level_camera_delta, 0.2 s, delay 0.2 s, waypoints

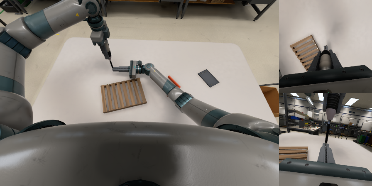R -186 614 476, -100 6 5, 6 0 100, 2. L -195 470 477, 0 100 0, 5 0 100, 36. Base. Camera 710, 0 91 42, 100 0 0

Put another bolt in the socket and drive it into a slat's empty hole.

R500500500500500500502 L500511500501501500465 B500500500
